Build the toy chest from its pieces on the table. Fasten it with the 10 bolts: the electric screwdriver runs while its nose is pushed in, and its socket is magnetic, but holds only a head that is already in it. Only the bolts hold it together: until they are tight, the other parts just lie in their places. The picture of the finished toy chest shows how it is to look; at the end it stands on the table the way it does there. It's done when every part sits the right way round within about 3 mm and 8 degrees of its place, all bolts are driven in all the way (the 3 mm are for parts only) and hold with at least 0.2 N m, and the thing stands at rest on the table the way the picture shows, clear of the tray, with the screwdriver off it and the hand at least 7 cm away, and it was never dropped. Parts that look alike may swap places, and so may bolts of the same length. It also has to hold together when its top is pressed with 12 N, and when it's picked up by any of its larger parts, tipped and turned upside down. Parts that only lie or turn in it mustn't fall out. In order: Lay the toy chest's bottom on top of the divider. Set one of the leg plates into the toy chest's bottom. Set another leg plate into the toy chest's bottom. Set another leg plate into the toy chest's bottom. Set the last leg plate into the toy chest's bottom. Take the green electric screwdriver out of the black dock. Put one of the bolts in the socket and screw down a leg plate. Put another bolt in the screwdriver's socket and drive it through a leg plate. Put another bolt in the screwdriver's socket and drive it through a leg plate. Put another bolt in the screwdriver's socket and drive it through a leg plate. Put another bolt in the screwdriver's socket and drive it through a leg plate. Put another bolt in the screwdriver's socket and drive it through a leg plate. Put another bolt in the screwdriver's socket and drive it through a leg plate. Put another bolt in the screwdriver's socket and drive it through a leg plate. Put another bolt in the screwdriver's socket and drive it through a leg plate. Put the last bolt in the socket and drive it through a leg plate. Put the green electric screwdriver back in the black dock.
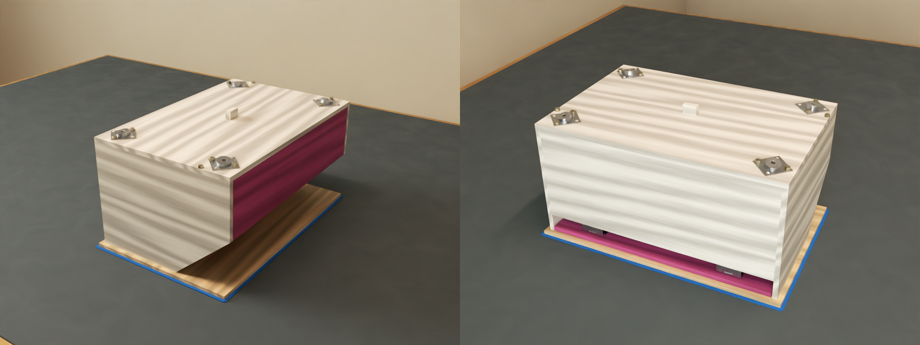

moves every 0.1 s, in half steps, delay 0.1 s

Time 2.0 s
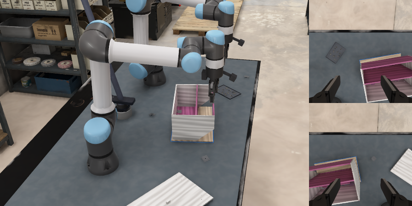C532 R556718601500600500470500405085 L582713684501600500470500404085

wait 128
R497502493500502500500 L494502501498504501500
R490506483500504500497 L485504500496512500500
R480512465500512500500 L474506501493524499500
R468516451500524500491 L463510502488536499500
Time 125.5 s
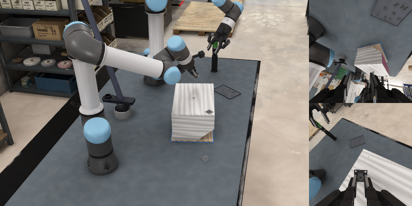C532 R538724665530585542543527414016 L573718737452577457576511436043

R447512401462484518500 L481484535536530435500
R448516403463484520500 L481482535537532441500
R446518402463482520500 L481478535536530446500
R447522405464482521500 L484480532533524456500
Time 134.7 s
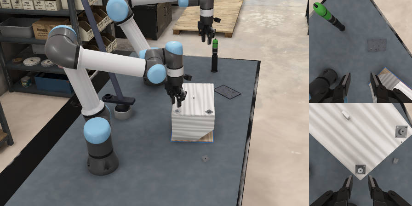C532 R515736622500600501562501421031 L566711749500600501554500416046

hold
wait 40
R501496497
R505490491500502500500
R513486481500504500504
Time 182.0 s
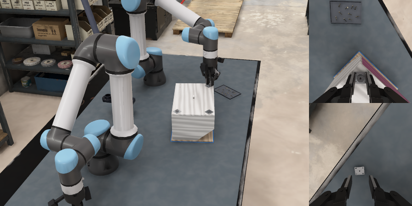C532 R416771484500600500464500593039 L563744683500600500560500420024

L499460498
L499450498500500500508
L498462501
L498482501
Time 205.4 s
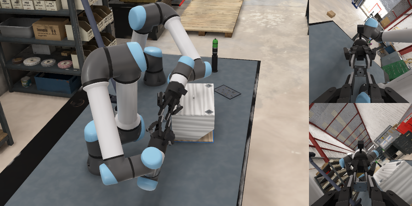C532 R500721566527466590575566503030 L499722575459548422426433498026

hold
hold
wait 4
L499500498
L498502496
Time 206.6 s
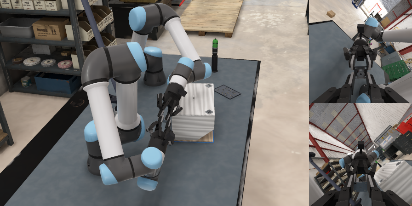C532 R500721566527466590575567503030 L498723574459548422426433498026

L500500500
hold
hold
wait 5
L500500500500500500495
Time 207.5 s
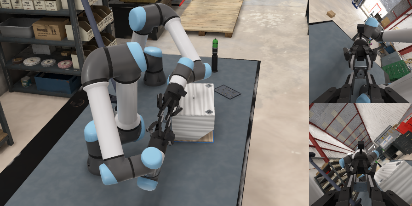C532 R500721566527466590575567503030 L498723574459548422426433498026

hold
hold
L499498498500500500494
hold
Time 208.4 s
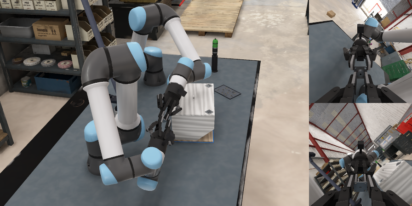C532 R500721566527466590575566503030 L498723574459548422426433498016

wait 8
R500500500500500500514
R500500500500500500508
hold
hold
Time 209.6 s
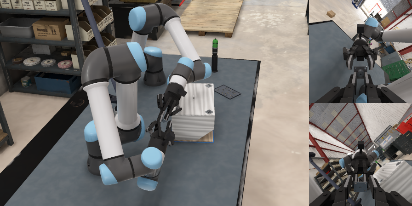C532 R500721566527466590575566503044 L498723574459548422426433498016

hold
hold
hold
hold
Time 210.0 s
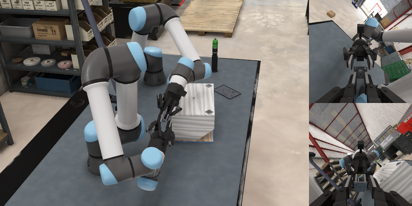C532 R500721566527466590575566503038 L498723574459548422426433498016

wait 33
R500500500498500501500 L501500502
R498502496492500502500 L505498511
R498504492483500501504 L509496524503500501500
R498504486469502504500 L514492544508500498500
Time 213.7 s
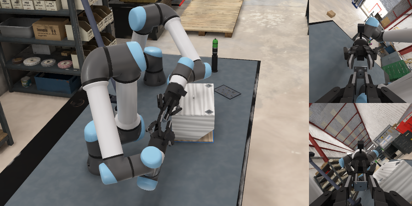C532 R500722565528470591574567500038 L499723576460548422426433497016

R498504481452502507500 L521494563514500496500
R501502478435500508500 L528492584522498494500
R504500476426498508500 L530496598529496491500
R507494481423498509500 L525498605533496489500
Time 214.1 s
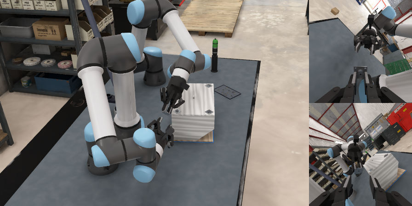C532 R500722561528508596571565474042 L504721591462557427424435489016

R509488487421496510500 L522502609534496488500
R511484490419494511500 L519504608535494490500
R513482494419492511505 L519504608535494490500
R514480496420490513500 L521506607534494488500
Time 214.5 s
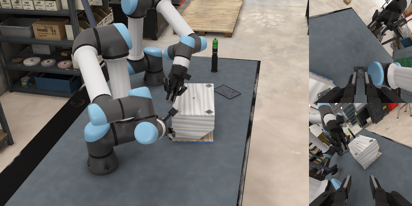C532 R502720558522561576569546443042 L509722614469574440421445472016

R512480497423490514497 L524510604534494488500
R513478499423488516500 L522512604536494488500
R514478498426488517500 L521510607535494486500
R514478498436490514500 L520512610533492487500
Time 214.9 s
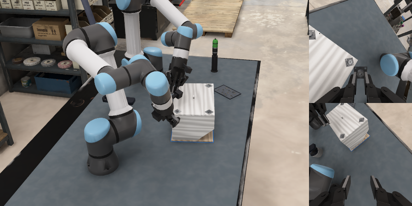C532 R505715557508594533571518432045 L513724636479588458419460457016

R513482500450492510500 L520514610533492487500
R510486502466494507500 L521518612533494487500
R505490502480496505500 L520520610533494487500
R504496503 L518524606531492486500
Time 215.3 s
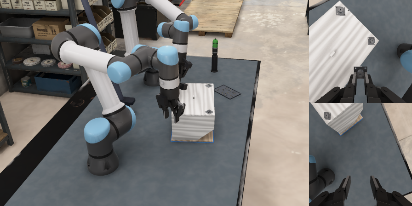C532 R507711557500600502574501432045 L518727660489597478419478446016

L519524602529492487500
R500500500 L518528591525494488500
L515532575520496491500
L511534557515498493500
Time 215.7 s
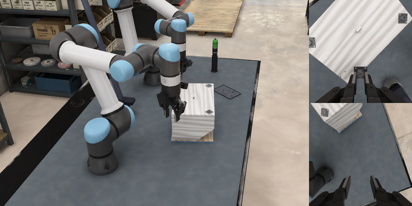C532 R507711557500600500574500433045 L521733681498600495420495440016

L507530539
L504522522504498498500
L501514511
L499508503
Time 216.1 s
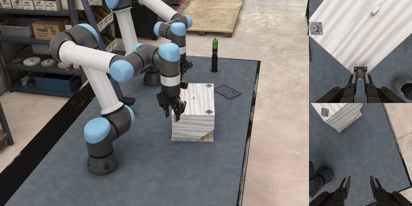C532 R507711557500600500574500433045 L523739688500600500421500438016

L500502500
hold
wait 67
L500502500
L499508503
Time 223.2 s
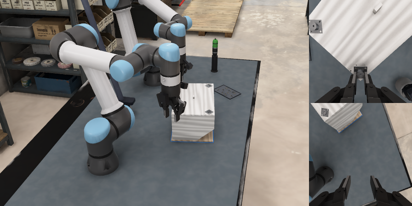C532 R507711557500600500574500433045 L523739688500600500421500438016

L497514503
L499516503
L499516503500498500500
L498512501
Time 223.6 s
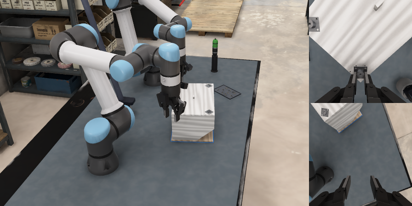C532 R507711557500600500574500433045 L523742689500600500421500438016

L500506500
L500502500
hold
hold
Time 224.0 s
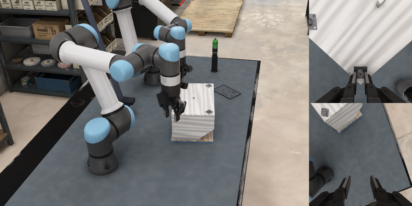C532 R507711557500600500574500433045 L522744689500600500422500438016

L499502498
hold
L501502497
hold
L502502499
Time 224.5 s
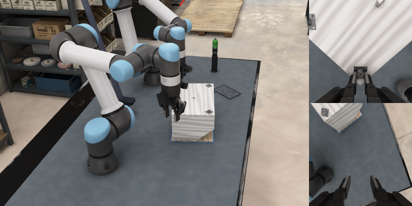C532 R507711557500600500574500433045 L522744688500600500422500438016

hold
L501502502
hold
L498502501
hold
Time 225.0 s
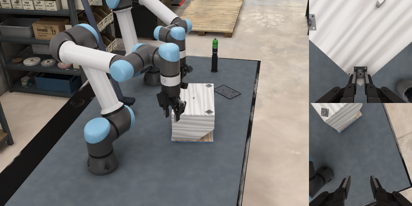C532 R507711557500600500574500433045 L522744688500600500422500438016

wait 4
L500502500500500500514
L500502500500500500508
hold
hold
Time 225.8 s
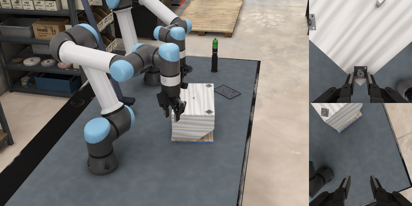C532 R507711557500600500574500433045 L522744688501600500422501438023

hold
hold
L500484500500500500507
L498460501
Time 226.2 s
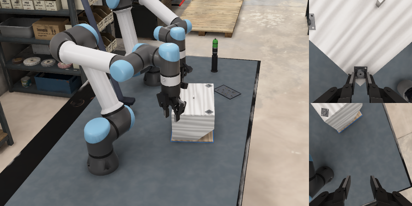C532 R507711557500600500574500433045 L522744689500600500422500438024

L498450501
L500466500
L502482499
hold
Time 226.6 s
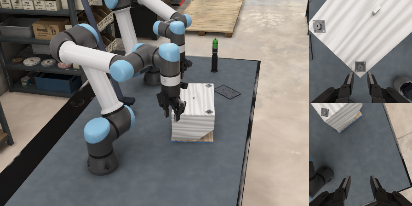C532 R507711557500600500574500433045 L522736689501600500422500438031

hold
L500500500500500500504
hold
hold
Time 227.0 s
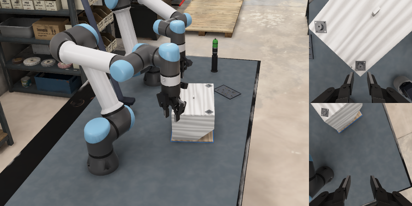C532 R507711557500600500574500433045 L522735689501600500422500438036

hold
L500500500500500500497
hold
hold
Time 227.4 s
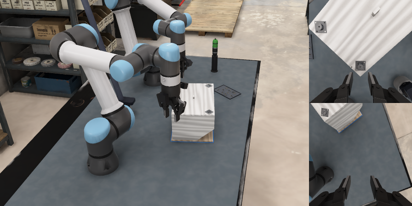C532 R507711557500600500574500433045 L522735689501600500422500438032

hold
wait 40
L503494501500498500500
L506484504501496502500
L516472510505488502505
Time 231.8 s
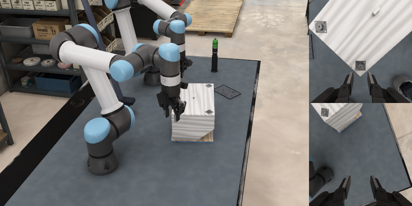C532 R507711557500600500574500433045 L523735689500600500422500437032

L530462521511476504500
L545460534518462505500
L559462547522446505500
L568472557529436504500
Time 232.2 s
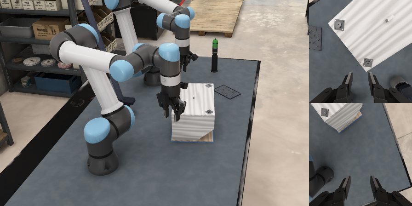C532 R507711557500600500574500433045 L530727695497600509438505422037

L573486561534432502500
L574498565538430500505
L572504566538430496500
L569508567540432492500
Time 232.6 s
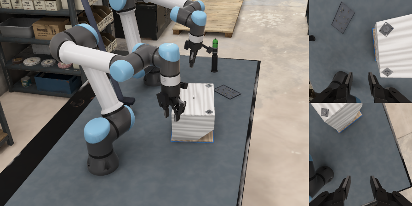C532 R507711557500600500574500433045 L546724708487595527484525405041

L566512571543434489500
L566516575546436485505
L562520577547438483500
L560520578547440478504
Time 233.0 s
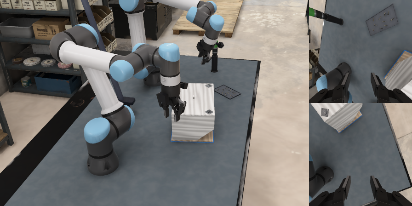C532 R507711557500600500574500433045 L560726723477586546531551420047

L560520578550442475500
L559520574551446472503
L556524578555448470500
L550524578553452467503
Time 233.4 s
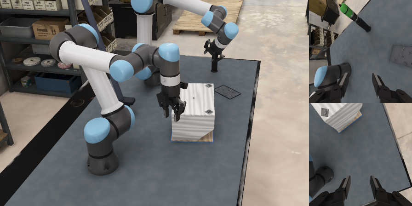C532 R507711557500600500574500433045 L572730740468572562569562463053

L551524582554454464500
L550524583557458462503
L547526582557462460500
L545528583556466459503
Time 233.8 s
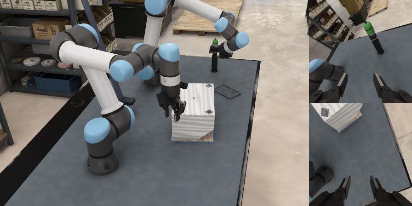C532 R507711557500600500574500433045 L583735757461554575588545513058

L543528584555470461500
L540528581548476466500
L534528577537484472500
L524524566526492481500
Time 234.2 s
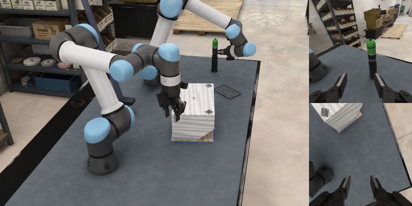C532 R507711557500600500574500433045 L592741775456536583590511543061

L516520552515496489500
L509512538506498495505
L504508522
L501506513502502499500
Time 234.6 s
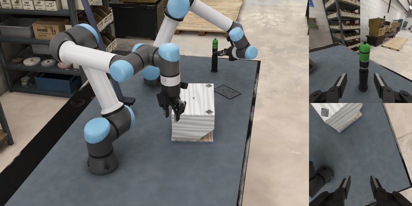C532 R507711557500600500574500433045 L595744785456531584588500547066

L500502504502502499497
hold
L500500500
hold
